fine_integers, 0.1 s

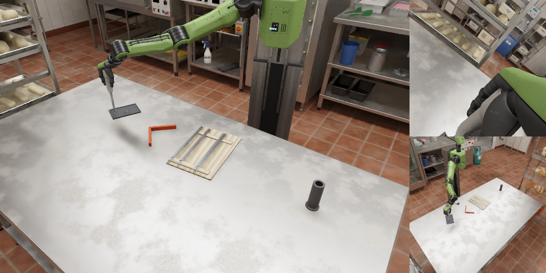R 408 -753 175, -4 -8 -100, -27 -96 9, 21, tips 16 17 124, 25 52 126, 5 53 125, -10 43 56. Base. Camera 1533 145 845, -76 -27 -59, -33 94 0
40798,-75257,17455,30232,-4165,-499,2072,1576,1714,12423,2459,5223,12565,504,5349,12519,-1043,4340,5596,0,0,0

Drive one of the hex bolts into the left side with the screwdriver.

40793,-75225,17585,30238,-4161,-482,568,1594,3629,12110,2159,4225,12066,511,4317,11936,-1040,4345,5596,0,0,0
